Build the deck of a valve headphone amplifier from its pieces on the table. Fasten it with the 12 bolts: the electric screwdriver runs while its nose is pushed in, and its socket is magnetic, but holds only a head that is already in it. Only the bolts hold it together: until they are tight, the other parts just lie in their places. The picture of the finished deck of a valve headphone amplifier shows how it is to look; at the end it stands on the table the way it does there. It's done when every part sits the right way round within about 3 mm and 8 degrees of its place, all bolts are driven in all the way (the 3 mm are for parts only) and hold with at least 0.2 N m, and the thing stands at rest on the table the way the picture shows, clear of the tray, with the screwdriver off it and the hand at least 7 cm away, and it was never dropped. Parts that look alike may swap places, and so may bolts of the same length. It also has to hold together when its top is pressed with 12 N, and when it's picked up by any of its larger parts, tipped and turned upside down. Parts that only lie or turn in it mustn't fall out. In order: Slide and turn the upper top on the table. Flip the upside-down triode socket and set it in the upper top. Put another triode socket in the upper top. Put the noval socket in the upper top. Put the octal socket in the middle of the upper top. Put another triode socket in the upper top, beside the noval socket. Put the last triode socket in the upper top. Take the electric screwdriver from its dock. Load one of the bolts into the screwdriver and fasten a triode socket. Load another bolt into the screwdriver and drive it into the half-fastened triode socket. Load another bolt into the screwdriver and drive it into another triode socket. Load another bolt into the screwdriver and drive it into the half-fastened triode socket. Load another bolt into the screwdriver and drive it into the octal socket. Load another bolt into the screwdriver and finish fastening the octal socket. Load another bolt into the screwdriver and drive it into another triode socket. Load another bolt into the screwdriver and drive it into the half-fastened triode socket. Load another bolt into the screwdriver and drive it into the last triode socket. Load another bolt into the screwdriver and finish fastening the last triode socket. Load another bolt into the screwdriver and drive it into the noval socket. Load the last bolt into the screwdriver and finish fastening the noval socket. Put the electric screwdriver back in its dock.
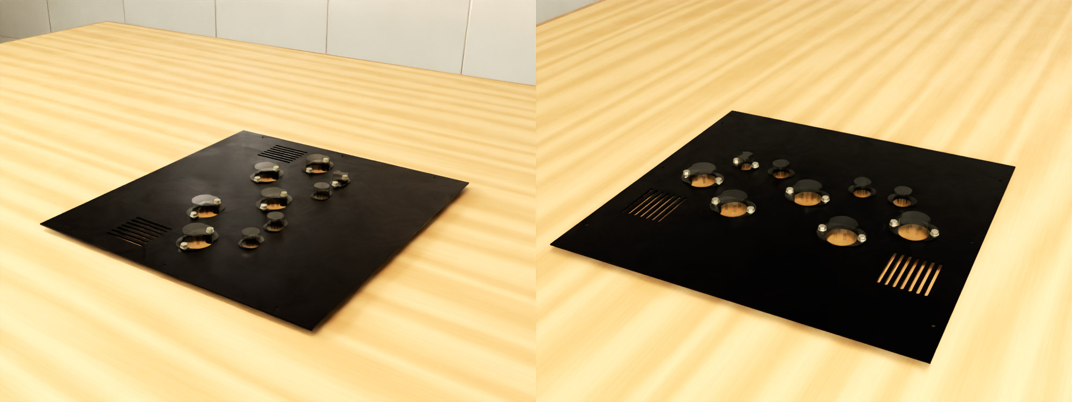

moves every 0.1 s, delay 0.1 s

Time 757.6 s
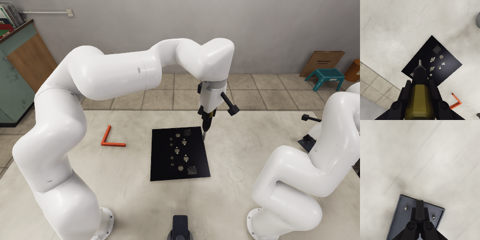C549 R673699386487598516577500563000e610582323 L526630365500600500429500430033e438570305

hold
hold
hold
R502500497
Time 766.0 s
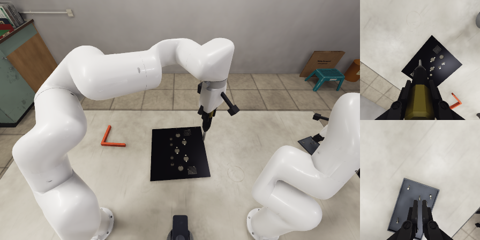C549 R678691381484597519577501564008e611579318 L526630365500600500429500430033e438570305

R495513506
R497510501
R499506500
R500505499
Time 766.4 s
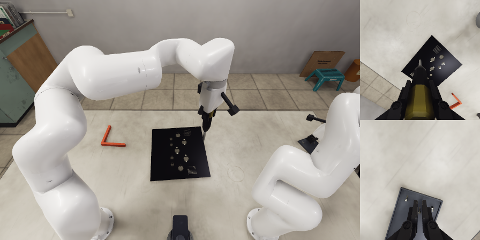C549 R675697384484597519578501563008e612581321 L526630365500600500429500430033e438570305

hold
hold
hold
R500500500
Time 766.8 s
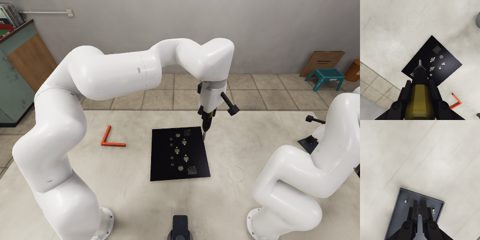C549 R675698384484597519578500563008e612582321 L526630365500600500429500429033e438570305

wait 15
R500501500
R500503500
R500505499
hold
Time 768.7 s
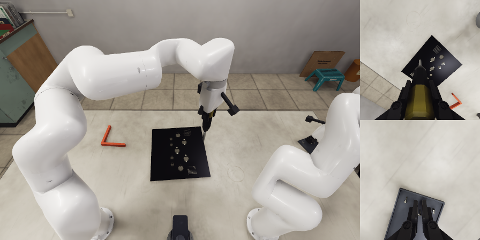C549 R675699384484597519578500563008e612582321 L526630365500600500429500430033e438570305

hold
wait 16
R500500500500500500492
hold
hold
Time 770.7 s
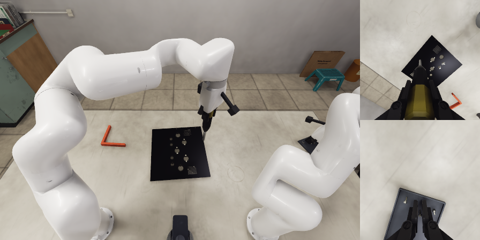C549 R675699383484597519578500563007e612582321 L526630365500600500429500430033e438570305

hold
hold
hold
hold
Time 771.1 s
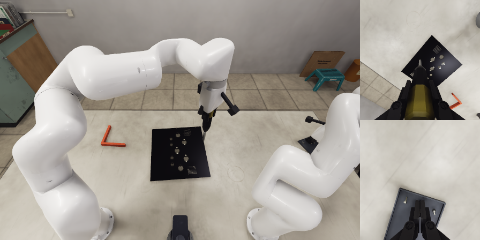C549 R675699383484597519578500563002e612582321 L526630365500600500429500430033e438570305

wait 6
R500499500
R501492501 L500496499
R502483501 L499493499
R502471500498503501500 L499493499
R499465498496507505500
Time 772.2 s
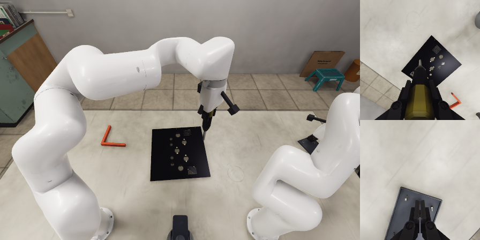C549 R676695384485597519578500563002e612581320 L526628365500600500429500430033e438570305

R487463499494511508500
R471466500492515511500 L500498500
R454478500490517513500
R447487498489518513500
